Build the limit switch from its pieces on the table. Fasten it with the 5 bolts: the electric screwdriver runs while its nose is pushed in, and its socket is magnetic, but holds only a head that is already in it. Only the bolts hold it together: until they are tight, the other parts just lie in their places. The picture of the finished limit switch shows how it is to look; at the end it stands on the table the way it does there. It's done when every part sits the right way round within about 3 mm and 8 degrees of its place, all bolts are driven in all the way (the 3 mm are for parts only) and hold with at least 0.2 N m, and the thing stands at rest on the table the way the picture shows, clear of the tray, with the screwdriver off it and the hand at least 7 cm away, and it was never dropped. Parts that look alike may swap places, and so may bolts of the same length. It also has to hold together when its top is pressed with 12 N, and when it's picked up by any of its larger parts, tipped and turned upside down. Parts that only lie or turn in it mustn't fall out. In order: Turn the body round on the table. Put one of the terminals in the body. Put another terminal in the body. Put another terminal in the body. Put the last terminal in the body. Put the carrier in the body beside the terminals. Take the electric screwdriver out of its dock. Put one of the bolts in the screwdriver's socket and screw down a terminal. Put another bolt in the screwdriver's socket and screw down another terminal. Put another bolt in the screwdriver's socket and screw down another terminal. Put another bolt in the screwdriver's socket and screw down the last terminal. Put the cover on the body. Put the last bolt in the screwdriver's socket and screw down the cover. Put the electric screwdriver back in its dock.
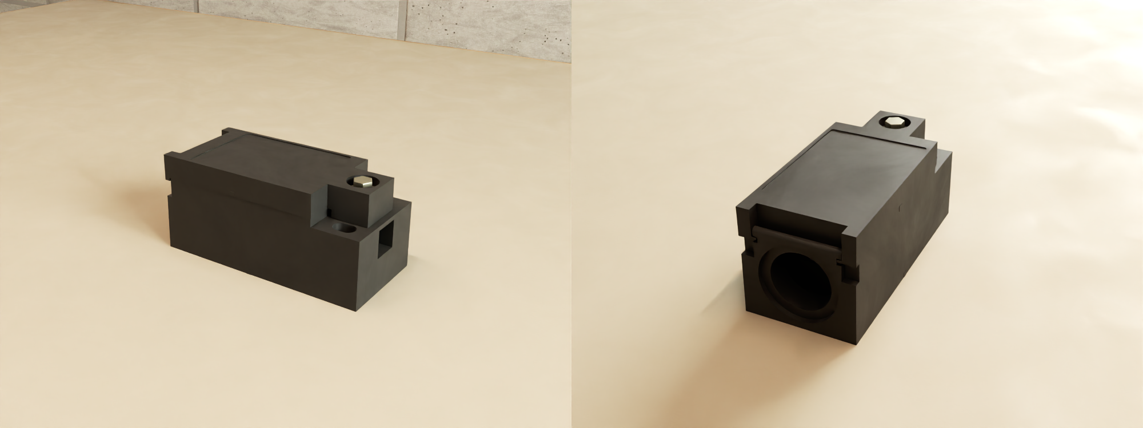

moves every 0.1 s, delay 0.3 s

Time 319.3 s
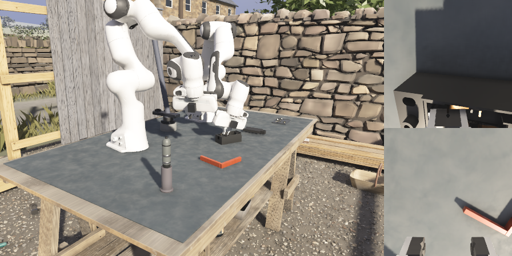C515 R504578572509597524595499469040e420460613 L545613629472596501585524547000e537476700

hold
hold
hold
hold
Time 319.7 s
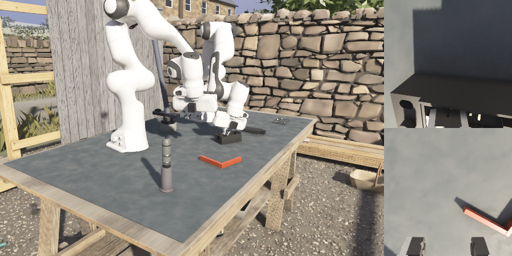C515 R504578572509597524595499469040e420460613 L545614629472596501585524547000e537477700

hold
hold
hold
hold
hold
hold
hold
hold
hold
hold
hold
hold
hold
hold
hold
hold
hold
hold
hold
hold
hold
hold
hold
hold
hold
hold
hold
hold
hold
hold
hold
hold
hold
hold
hold
hold
hold
hold
hold
hold
hold
hold
hold
hold
hold
hold
hold
hold
hold
hold
hold
hold
hold
hold
hold
hold
hold
hold
hold
hold
hold
hold
hold
hold
hold
hold
hold
hold
hold
hold
L500500499
hold
L500500500
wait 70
L500499500
L500498500
hold
L500500500
L499501500
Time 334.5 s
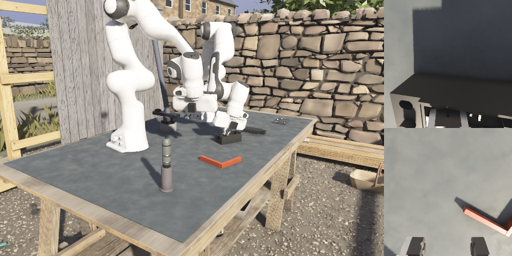C515 R504578572509597524595499469040e420460613 L545614629472596501585524547000e537477700

L499502500
hold
hold
hold
